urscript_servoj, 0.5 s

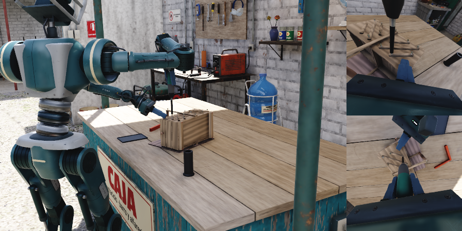R joints 86 63 -74 105 -98 101 -105, 467 -340 330, 13 -10 -99, 58 82 -1, 32. L joints 67 -11 -102 63 -97 12 -12, 421 -312 169, 12 -88 -47, -99 -13 -1, 0. Torso joints 457. Base. Camera -1197 -972 599, 91 34 -24, 35 -94 -3
servoj([1.5064, 1.1024, -1.2877, 1.8288, -1.7117, 1.7588, -1.8349]) # right
rq_move(180) # right
servoj([1.1750, -0.1987, -1.7753, 1.1060, -1.6865, 0.2181, -0.2113]) # left
rq_move(255) # left
set_torso([0.457])
set_base([0.000, 0.000, 0.0000])

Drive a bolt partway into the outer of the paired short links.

servoj([1.5074, 1.1007, -1.2873, 1.8258, -1.7114, 1.7605, -1.8365]) # right
rq_move(255) # right
servoj([1.1747, -0.1997, -1.7763, 1.1045, -1.6861, 0.2206, -0.2112]) # left
set_base([0.000, 0.000, 0.0001])
